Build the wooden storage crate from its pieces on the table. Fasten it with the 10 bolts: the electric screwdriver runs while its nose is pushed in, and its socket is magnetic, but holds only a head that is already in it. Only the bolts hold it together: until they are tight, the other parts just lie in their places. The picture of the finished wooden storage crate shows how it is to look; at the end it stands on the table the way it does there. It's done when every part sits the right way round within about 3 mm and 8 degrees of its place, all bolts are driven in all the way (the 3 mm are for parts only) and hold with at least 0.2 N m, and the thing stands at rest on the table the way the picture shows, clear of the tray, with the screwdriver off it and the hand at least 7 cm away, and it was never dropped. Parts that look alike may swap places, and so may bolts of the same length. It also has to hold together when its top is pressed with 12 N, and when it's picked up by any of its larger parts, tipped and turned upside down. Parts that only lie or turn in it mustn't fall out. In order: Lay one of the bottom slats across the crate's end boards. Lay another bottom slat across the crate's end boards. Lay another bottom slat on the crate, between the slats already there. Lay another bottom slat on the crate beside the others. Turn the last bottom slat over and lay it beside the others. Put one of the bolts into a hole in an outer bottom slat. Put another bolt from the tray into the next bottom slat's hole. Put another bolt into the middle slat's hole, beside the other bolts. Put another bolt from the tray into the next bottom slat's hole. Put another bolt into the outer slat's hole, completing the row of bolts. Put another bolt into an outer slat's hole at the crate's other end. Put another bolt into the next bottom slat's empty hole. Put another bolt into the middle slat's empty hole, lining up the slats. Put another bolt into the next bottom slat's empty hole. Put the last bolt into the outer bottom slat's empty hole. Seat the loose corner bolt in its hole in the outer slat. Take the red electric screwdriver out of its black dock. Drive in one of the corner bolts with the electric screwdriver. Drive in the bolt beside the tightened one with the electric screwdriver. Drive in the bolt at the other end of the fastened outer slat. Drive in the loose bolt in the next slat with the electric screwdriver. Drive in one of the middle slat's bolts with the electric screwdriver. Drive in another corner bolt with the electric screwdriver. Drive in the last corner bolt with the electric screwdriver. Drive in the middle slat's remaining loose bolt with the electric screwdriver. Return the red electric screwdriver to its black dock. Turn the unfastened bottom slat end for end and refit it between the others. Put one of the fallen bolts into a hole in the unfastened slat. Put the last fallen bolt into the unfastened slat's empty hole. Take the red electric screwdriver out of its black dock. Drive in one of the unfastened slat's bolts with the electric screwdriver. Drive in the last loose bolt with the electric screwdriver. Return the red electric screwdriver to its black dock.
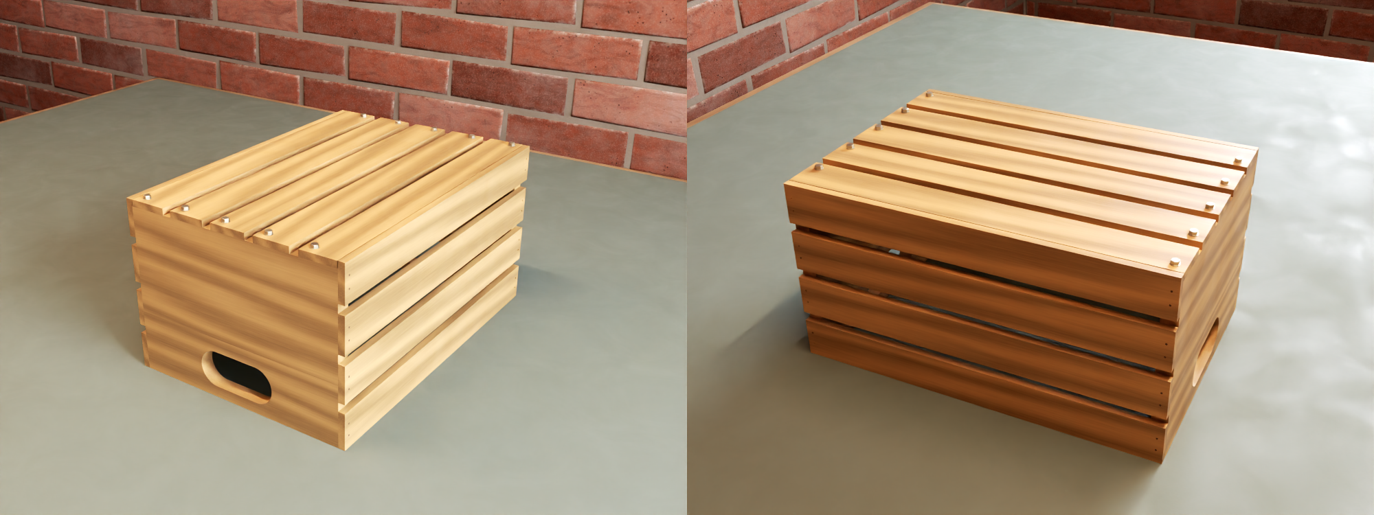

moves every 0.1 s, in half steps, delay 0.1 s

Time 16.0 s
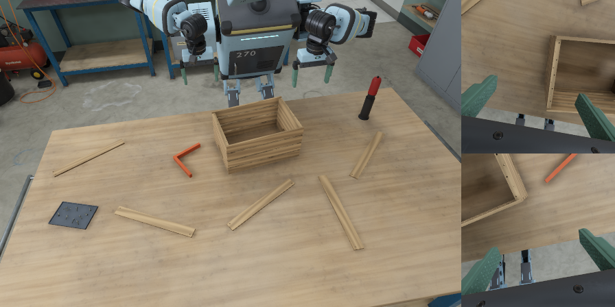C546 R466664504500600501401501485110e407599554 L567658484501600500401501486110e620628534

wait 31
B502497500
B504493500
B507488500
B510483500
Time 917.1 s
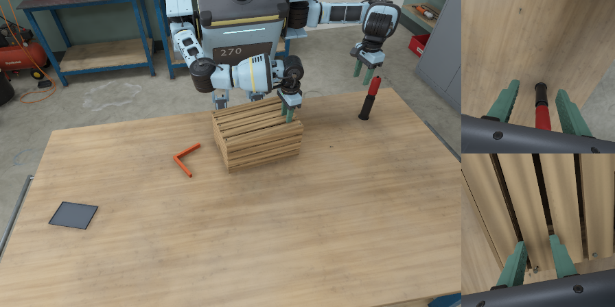C546 R547692477500600500469500595033e472646487 L622670504500600499471501596052e652633573

hold
hold
hold
hold
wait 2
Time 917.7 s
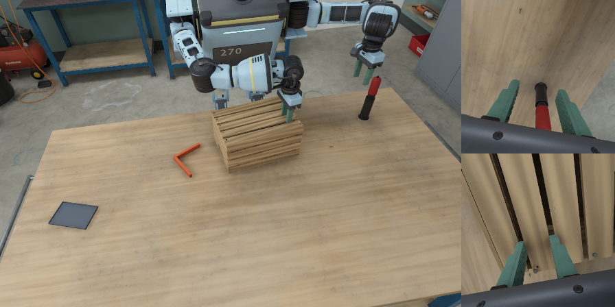C546 R547692477500600500469500595033e472646487 L622670504500600499471501596052e652633573

hold
R500500500500500500515
R500500500500500500509
hold
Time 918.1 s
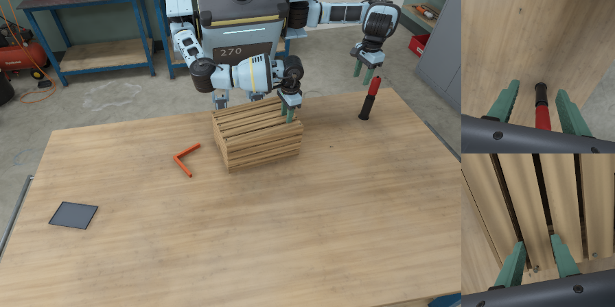C546 R547692477500600500469500595044e472646487 L622670504500600499471501596052e652633573

hold
R500492500
R498472500500496500500
R496460500500486502500
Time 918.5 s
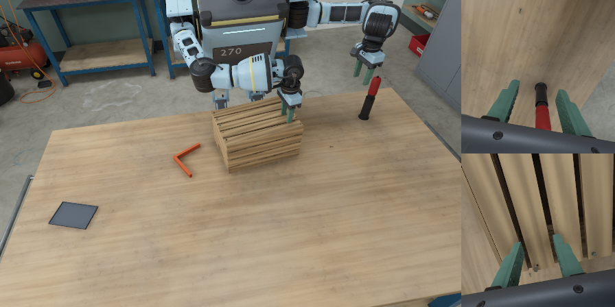C546 R547692477500600500469500595042e472646487 L622670504500600499471501596052e652633573

R494468499498470504500
R494482497497456506500e504476500
R492492497495450509500
R491496495495448507473
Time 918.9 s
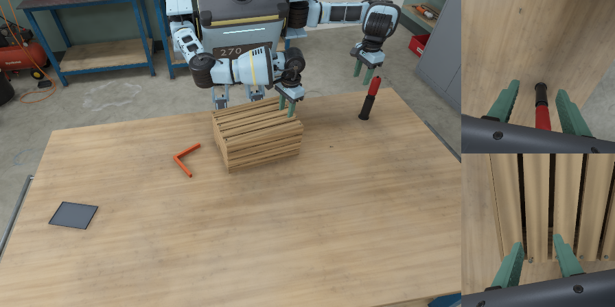C546 R546685477496600497446500584042e472641487 L622670504500600499471501596052e651633573

R491500495495448507500
R491498493495448507500
R493498493493448505500
R493500495493450505500
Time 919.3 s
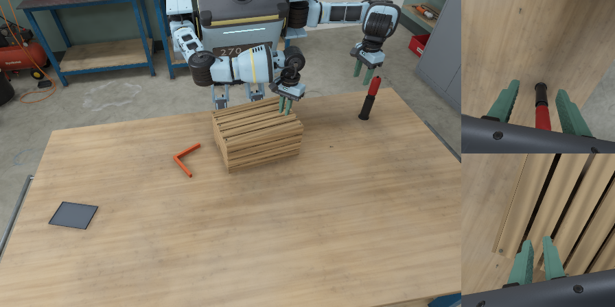C546 R545684476494599491417500556015e472639486 L622670504500600499471501596052e651633573

R493500495493450505500e487486495
R495500495492448503500
R495500495492448501500
R495500495492450501500
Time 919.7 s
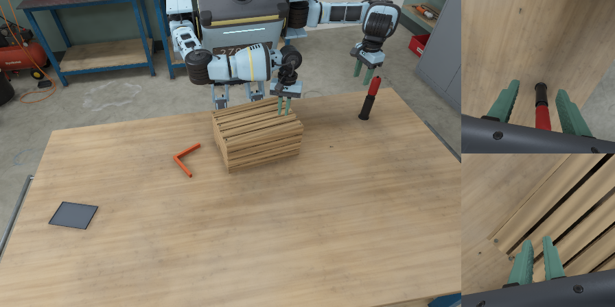C546 R544684475496599484403500524015e469636485 L622670504500600499471501596052e651633573

R495498495492450501500
R495498495492450499500
R495498495492448499500e471492491
R498498496492448497500
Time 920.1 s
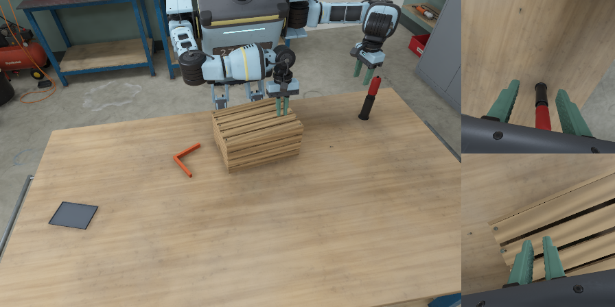C546 R543684474503597478401500485015e464636484 L622670504500600499471501596052e651633573

R498498498492450497500
R498498496492450497500
R498500498493448495500
R498500498495448495500e461502496 L494502497500500500460
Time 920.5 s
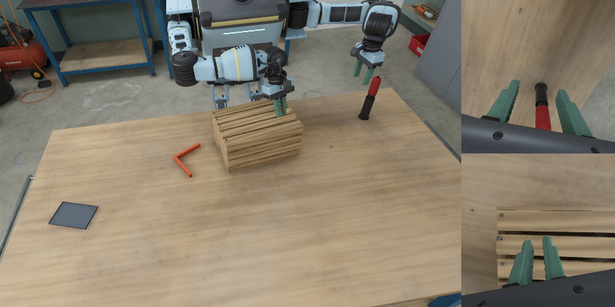C546 R543684474517595475417500444015e457636482 L622670504500600499471501596052e652634573

R498498498493450495500 L475506491500500500460
R498500498493450493500 L454510483500500500460
R496502500495448493500 L431514474500500500469
R496498500497448492500 L416516468
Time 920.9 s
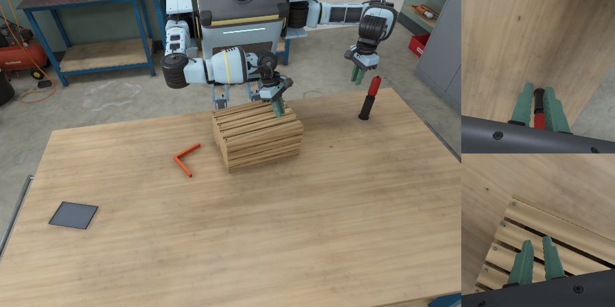C546 R542684474530593480445500416015e449637482 L615671501500600499471501596009e651634569

R496498500497448492500 L409518466
R496500500497448492500 L409518466
R496498502497450492500 L407516467e466504417
R496498502499450492500 L407516465
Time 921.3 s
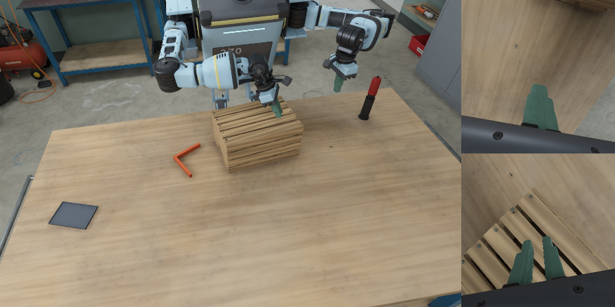C546 R541683474540591491478501403015e441640482 L597675495500600499471501596000e646636552

R494498503501448492500e484512502 L407516465
R495502505501450492500 L407518467
R496510502501458492500 L409518464
R496520502501468494500 L409518466
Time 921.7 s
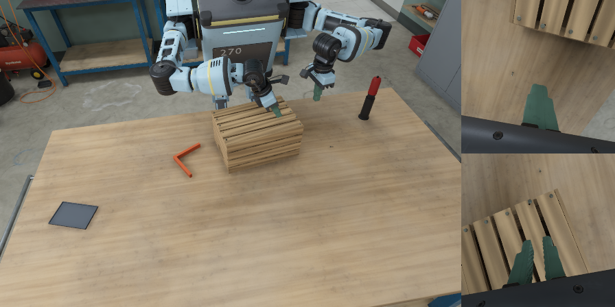C546 R540683475547588510520501402015e438644482 L574679486500600499471501596000e636638534

R496526502500484498500 L411518466e438504433
R498524502500494500500 L422520471
L445526480
L469530490
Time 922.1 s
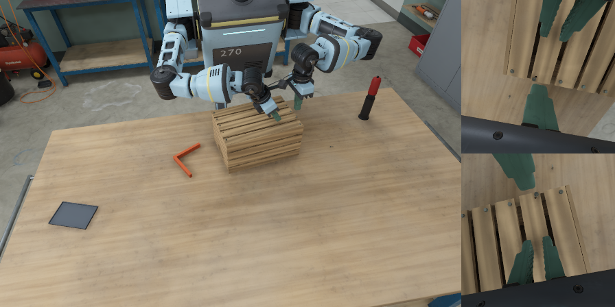C546 R539688476547587516531501405015e438649482 L556683479501600499471501596000e623640519

L487532495
L498524498
L500512500
hold
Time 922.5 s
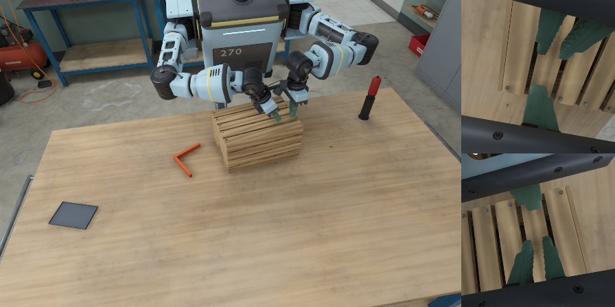C546 R539688476547587516531501405015e438649482 L553689478500600499471501596000e620643517

hold
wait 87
L500508498
L498518496
L498518498
